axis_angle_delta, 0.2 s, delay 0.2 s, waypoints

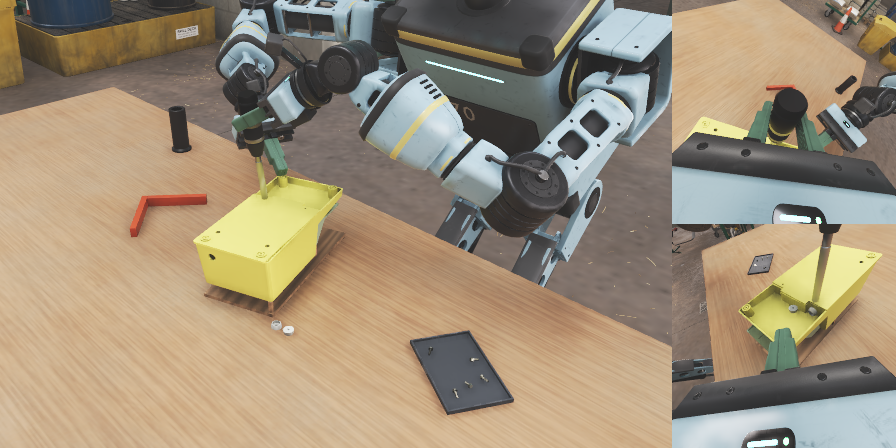R 454 -191 127, 29 83 -48, 95 -32 2, 0. L 555 -149 265, 31 -80 -51, -90 -42 11, 32. Base. Camera 1160 668 656, -61 -61 -51, -71 70 0

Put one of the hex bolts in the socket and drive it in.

right position: -0.1 -0.1 -1.5; rotation: -0.80 0.59 0.13 2.4
left position: 0.5 0.1 -0.3; rotation: -0.55 0.76 0.34 1.4; gripper: 2.3
base: 0.0 0.0 0.0
